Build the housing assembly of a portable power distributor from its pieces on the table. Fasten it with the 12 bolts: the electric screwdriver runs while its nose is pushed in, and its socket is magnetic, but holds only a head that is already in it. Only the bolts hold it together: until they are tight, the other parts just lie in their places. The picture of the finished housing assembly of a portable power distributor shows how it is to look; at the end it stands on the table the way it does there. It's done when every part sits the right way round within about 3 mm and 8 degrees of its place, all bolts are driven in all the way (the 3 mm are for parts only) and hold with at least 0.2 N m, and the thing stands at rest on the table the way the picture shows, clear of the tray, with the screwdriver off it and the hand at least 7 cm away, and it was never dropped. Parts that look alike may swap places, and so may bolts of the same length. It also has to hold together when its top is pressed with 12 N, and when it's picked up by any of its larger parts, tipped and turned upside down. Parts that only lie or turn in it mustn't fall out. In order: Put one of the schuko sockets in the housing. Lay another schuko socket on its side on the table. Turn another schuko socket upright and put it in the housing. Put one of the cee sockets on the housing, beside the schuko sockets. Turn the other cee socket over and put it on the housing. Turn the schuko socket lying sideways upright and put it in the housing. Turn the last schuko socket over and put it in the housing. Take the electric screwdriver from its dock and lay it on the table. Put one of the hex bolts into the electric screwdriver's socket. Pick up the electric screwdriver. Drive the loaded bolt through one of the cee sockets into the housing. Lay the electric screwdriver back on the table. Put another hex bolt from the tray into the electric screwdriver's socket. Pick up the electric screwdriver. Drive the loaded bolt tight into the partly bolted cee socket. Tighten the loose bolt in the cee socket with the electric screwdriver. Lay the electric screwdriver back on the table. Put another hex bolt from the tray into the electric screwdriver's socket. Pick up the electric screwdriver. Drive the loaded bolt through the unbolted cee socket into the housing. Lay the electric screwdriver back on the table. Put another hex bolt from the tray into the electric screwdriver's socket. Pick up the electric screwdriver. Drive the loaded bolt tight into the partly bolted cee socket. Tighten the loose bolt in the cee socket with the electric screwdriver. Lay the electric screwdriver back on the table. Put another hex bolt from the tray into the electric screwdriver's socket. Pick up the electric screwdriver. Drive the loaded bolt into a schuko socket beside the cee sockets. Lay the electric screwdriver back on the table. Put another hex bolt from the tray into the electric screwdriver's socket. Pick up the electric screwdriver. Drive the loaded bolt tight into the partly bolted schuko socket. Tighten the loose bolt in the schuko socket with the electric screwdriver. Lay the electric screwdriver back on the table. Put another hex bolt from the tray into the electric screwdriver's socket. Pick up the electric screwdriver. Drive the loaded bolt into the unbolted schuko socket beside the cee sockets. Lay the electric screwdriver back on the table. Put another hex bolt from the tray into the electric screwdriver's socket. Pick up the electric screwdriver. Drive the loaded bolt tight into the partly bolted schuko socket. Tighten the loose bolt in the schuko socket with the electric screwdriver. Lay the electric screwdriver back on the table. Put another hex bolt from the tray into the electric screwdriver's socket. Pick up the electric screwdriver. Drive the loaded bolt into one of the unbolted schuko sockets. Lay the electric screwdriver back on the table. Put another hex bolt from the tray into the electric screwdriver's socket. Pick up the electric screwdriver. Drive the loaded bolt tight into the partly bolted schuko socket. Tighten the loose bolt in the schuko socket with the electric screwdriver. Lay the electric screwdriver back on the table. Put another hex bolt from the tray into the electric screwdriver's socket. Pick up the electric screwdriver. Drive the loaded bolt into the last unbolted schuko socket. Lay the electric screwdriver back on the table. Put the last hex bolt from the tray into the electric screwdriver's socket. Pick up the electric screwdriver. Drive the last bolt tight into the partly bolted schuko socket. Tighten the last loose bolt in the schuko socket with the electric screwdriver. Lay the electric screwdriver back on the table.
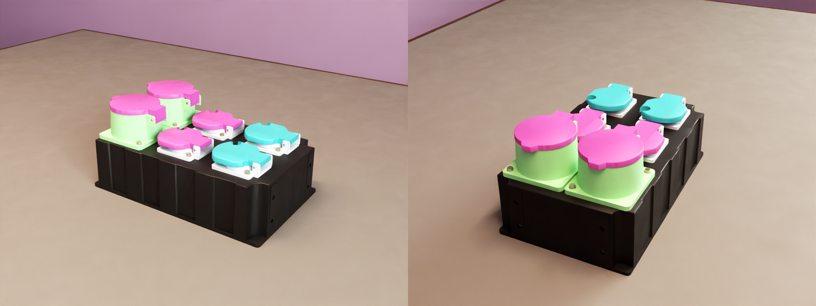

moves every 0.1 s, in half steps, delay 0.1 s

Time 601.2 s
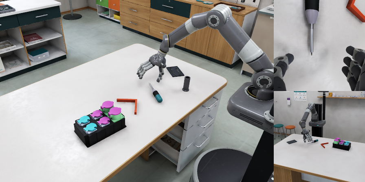C535 R523710592462592489412460473125t500423676i530572678m500571678r470572678e602587539

R522496417507500472500t500507500i500488500m500487500r500487500
R522500414507500472500t500508500i500488500m500488500r500488500
R519502415507500472500t500509499i500488500m500488500r500488500
R520502417507500472500t500509499i500488500m500488500r500488500e480500418
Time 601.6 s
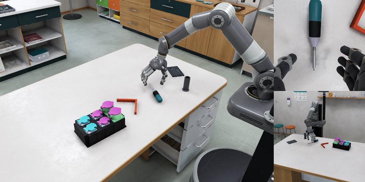C535 R528710577478597493407477472105t500430676i530560678m500558678r470559678e600584526

R518504426506500474500t500510500i500488500m500488500r500488500
R516504438505500478500t500510500i500488500m500488500r500488500
R512502458506500484500t500511500i500489500m500495500r500490500
R509500474503500490500t500511500i500495500m500495500r500495500
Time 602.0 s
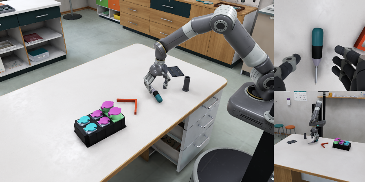C535 R532710561495600498404495472080t500440676i530545678m500543678r470544678e597583511

R504500485t500512500i500496500m500496500r500496500
R503498497500500497500t500512500r500498500
Rt500501500i500499500m500499500r500499500
Rt500506499i500495499m500496499r500496499
